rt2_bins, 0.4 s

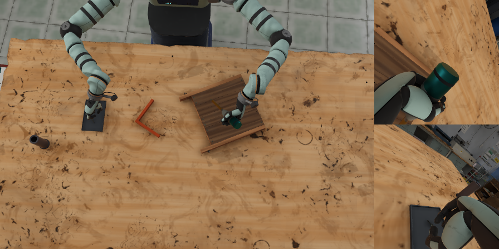R 684 -335 47, 9 8 -99, 73 -68 1, 2, tips 15 29 90, 15 50 91, 6 36 62. L 723 216 176, 49 -86 -16, -27 -33 91, 0, tips 12 -35 102, 20 -43 103, 4 -38 100. Base. Camera 1075 80 1466, -25 -1 -97, -5 100 1

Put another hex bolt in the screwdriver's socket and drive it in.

0 135 104 120 115 146 116 250 128 128 128 128 128 128 128 128 128 125 181 134 137 100 75 253 128 128 128 128 128 128 128 128 128 128 128 128
